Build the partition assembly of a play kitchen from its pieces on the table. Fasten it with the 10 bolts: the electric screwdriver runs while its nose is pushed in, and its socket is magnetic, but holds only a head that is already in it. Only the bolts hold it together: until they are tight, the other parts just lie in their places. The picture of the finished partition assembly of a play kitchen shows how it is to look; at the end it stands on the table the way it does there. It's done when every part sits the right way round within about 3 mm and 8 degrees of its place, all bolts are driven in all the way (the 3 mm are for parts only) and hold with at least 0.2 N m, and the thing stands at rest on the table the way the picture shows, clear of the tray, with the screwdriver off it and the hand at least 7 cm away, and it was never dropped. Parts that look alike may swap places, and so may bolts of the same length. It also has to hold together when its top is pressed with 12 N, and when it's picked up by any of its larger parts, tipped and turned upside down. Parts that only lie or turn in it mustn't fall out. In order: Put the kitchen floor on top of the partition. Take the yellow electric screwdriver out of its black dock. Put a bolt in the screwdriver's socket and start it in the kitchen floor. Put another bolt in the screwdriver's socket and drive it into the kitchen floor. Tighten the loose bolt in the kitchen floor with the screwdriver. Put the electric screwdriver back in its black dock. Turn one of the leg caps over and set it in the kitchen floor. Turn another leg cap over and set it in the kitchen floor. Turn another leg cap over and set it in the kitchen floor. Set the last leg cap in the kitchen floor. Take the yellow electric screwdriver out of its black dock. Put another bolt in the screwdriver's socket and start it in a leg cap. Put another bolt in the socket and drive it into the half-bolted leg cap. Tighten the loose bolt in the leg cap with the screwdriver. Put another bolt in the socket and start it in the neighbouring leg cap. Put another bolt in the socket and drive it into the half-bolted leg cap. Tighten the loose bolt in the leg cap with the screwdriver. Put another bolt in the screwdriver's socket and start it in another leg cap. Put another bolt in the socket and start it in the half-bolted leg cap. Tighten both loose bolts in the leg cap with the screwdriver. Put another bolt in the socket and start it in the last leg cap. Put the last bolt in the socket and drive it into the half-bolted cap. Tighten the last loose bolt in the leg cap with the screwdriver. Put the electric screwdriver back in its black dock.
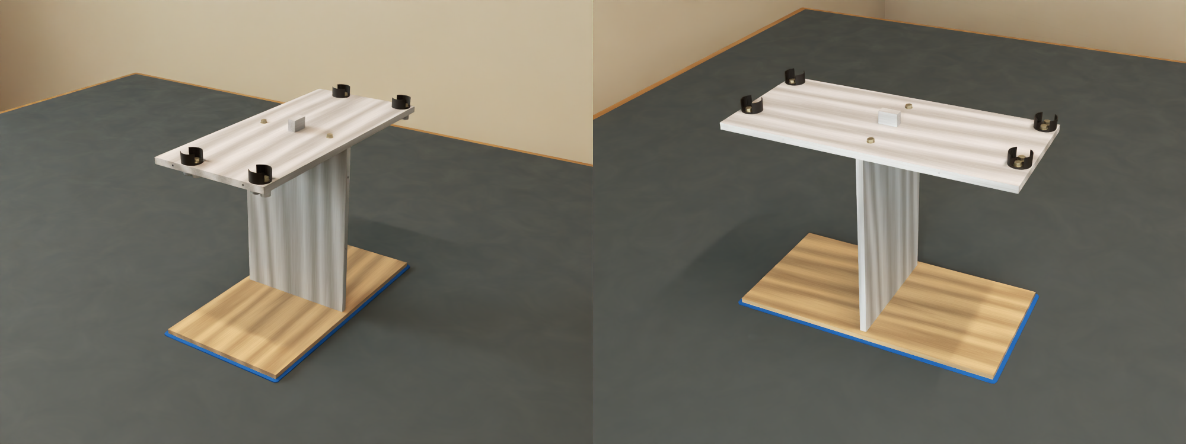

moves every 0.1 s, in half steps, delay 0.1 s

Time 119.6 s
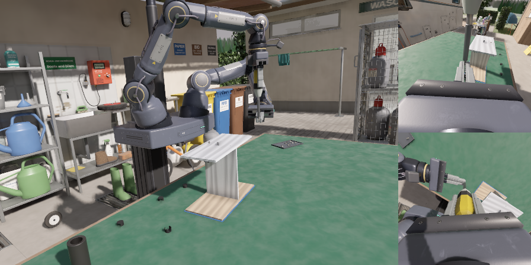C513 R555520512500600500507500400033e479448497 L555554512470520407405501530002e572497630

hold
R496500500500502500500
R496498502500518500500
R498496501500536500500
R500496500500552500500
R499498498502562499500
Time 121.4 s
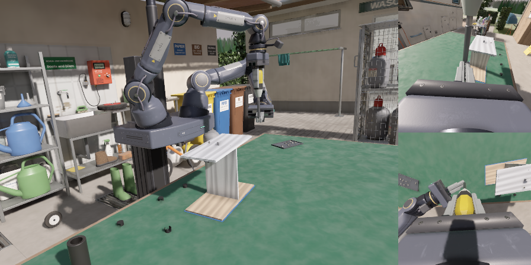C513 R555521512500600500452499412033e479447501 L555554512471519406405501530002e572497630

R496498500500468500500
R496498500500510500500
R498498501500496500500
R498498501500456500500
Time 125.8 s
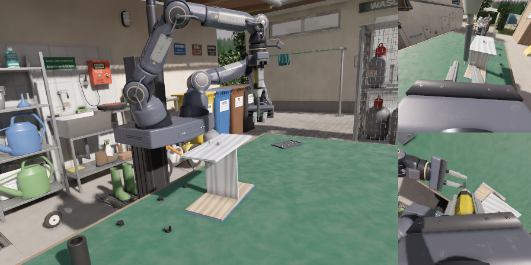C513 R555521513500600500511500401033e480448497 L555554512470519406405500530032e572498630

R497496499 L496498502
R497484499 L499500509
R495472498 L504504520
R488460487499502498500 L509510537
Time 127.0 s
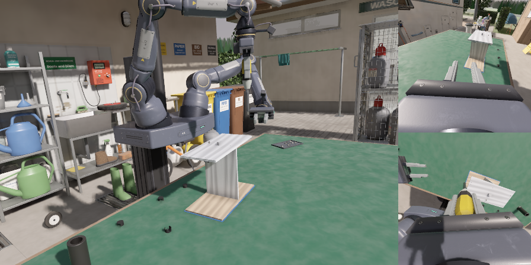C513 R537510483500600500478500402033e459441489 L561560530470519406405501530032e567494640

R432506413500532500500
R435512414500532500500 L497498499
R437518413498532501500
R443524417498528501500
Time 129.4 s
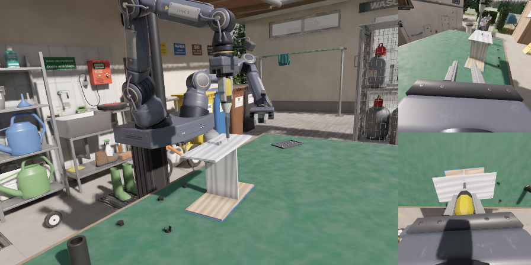C513 R517525453500600500446500416033e448441482 L561559530470519406405501530032e567494639

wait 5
R498500501
R498504501
R500510500
R500510500
R499508503
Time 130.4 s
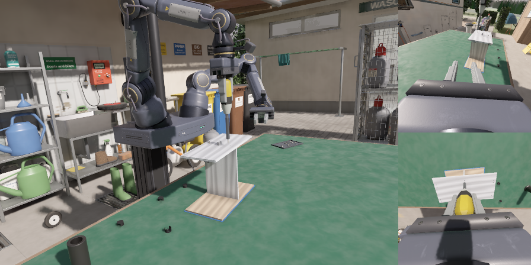C513 R517527453500600500446500416033e449442482 L561559530470519406405501530032e567494639

R497504503
R496502502
R498502501
hold
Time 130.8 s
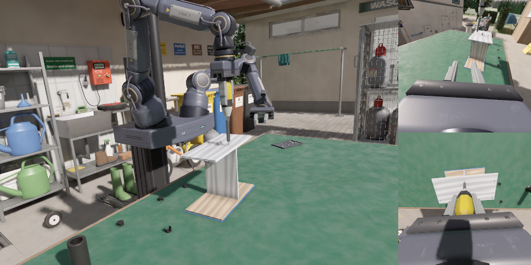C513 R517528454500600500446500416033e449442482 L561559530470519406405501530032e567494639

hold
hold
hold
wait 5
R499496498
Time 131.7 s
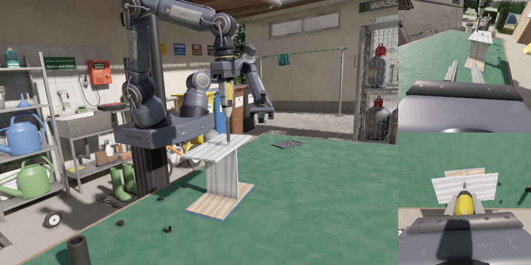C513 R517528454500600500446500416033e449442482 L561559530470519406405501530032e567494639

R501494497
R504494498
R504496498
hold
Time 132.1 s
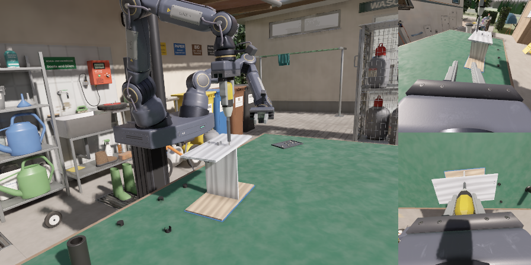C513 R518528453500600500446500416033e450442481 L561559530470519406405501530032e567494639

R497500499
R496502502
hold
R498498501
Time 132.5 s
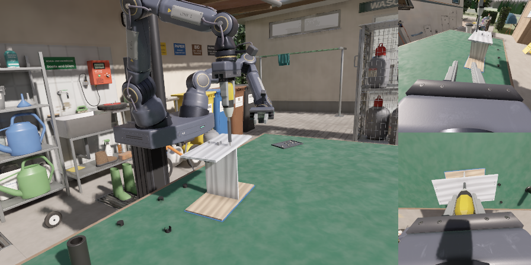C513 R518529453500600500446500416033e450442481 L561559530470519406405501530032e567494640

hold
hold
hold
hold
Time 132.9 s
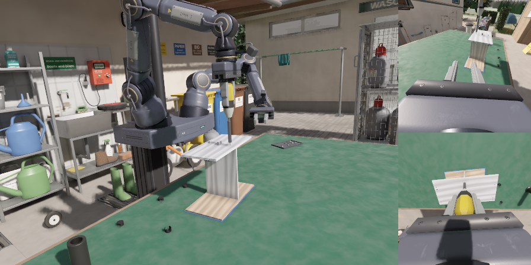C513 R518529453500600500446500416033e450442481 L561559530470519406405501530032e567494640

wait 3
R498500501
R498502501
R496504502
R496502500
R496502500
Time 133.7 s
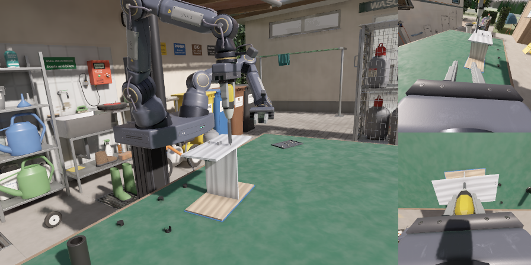C513 R518530453500600500446500416033e450442481 L561559530470519406405501530032e567494639

R498500501
hold
hold
hold
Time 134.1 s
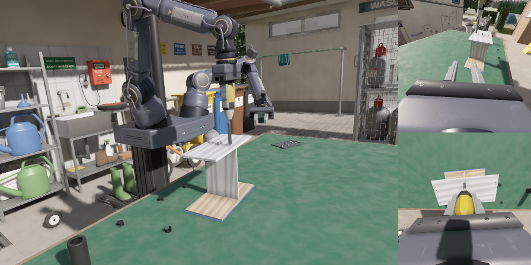C513 R518530453500600500446500416033e451442481 L561559530470519406405501530032e567494639

hold
hold
hold
hold
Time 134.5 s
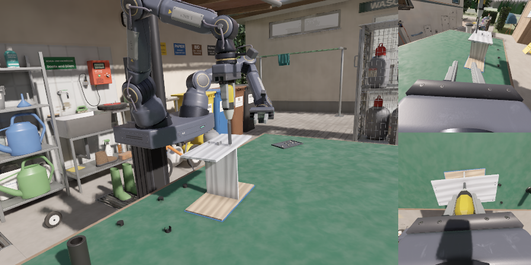C513 R518530453500600500446500416033e451442481 L561559530470519406405501530032e567494639

hold
hold
R498500501
R498502501
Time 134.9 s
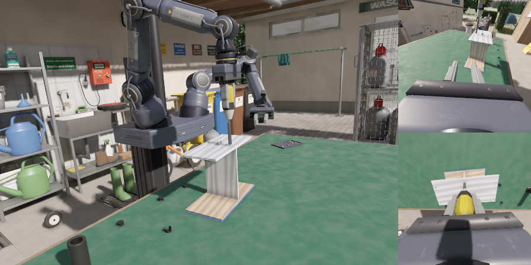C513 R518530453500600500446500416033e451442481 L561559530470519406405501530032e567494639

R498504501
R498508501
hold
R498506501
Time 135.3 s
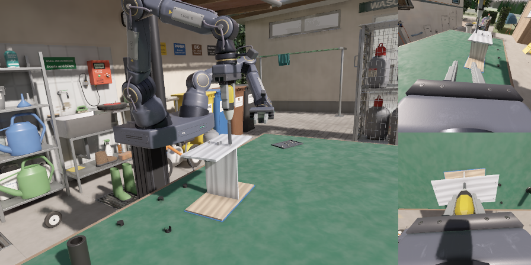C513 R518531453500600500446500416033e451443481 L561559530470519406405501530032e567494639

R497506499
R497508499
hold
hold
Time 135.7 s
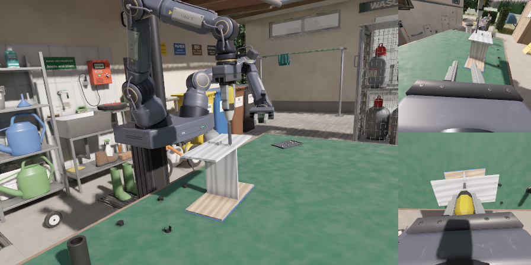C513 R518531453500600500446500416033e451443481 L561559530470519406405501530032e567494639

R496506502
hold
hold
hold
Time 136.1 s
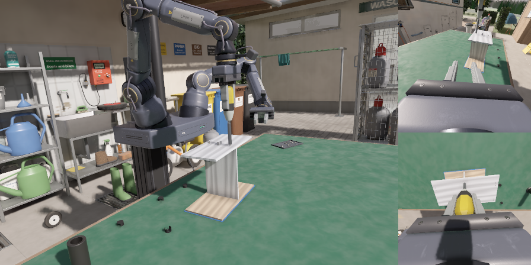C513 R518531453500600500446500416033e451443481 L561559530470519406405501530032e567494639

hold
hold
hold
hold
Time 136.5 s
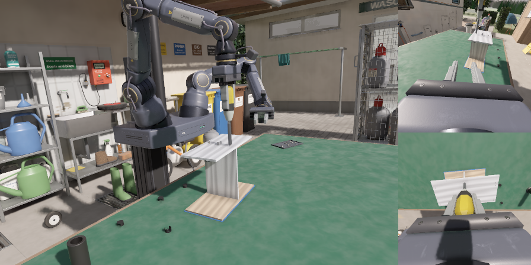C513 R518531453500600500446500416033e451443481 L561559530470519406405501530032e567494639

hold
R497508499
R498510501
R498510501
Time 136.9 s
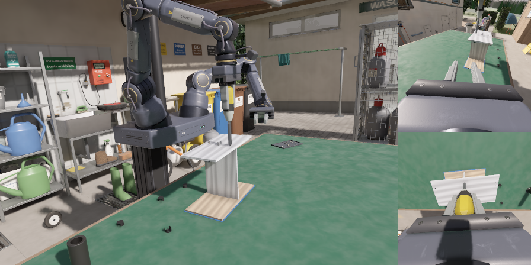C513 R518532453500600500446500416033e451443481 L561559530470519406405501530032e567494639

hold
hold
hold
hold
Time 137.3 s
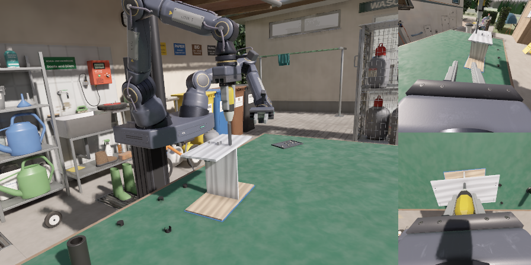C513 R518532453500600500446500416033e451443481 L561559530470519406405501530032e567494639

hold
hold
hold
hold
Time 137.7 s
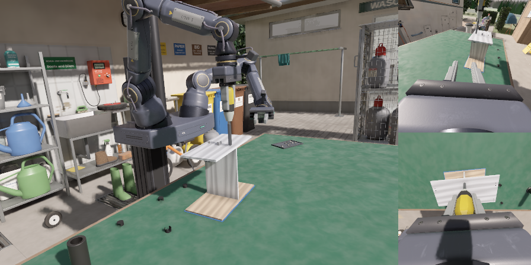C513 R518532453500600500446500416033e451443481 L561559530470519406405501530032e567494639

hold
hold
hold
hold
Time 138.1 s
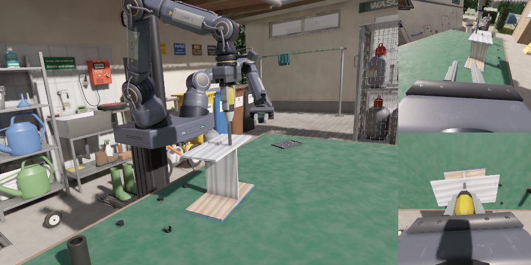C513 R518532453500600500446500416033e451443481 L561559530470519406405501530032e567494639

hold
hold
hold
hold
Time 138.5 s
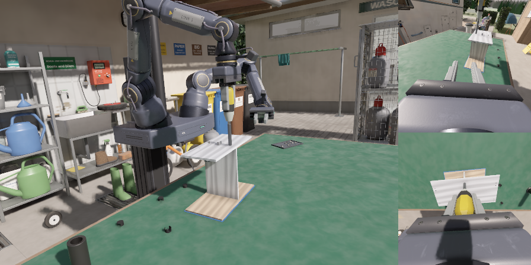C513 R518532453500600500446500416033e451443481 L561559530470519406405501530032e567494639

hold
hold
R498506501
hold
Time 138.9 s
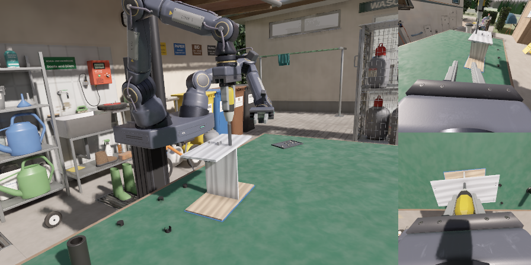C513 R518532453500600500446500416033e451443481 L561559530470519406405501530032e567494639

hold
hold
hold
hold
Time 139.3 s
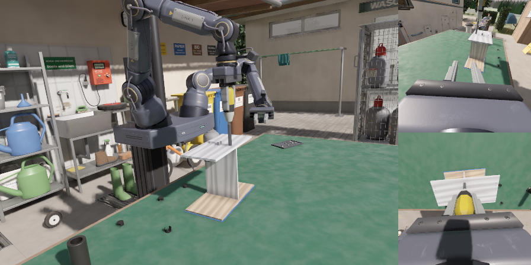C513 R518532453500600500447499415033e451443480 L561559530470519406405501530032e567494639

hold
hold
hold
hold
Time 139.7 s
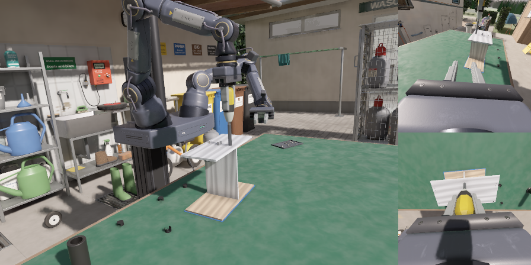C513 R518532453500600500446500416033e451443480 L561559530470519406405501530032e567494639

hold
hold
hold
hold
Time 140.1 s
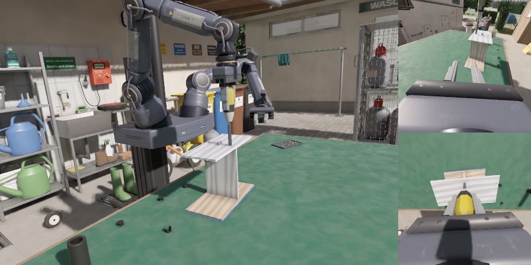C513 R518532453500600500446500416033e451443480 L561559530470519406405501530032e567494639

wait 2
R498504501
R497494499
R497480499
R493468503
R484456509
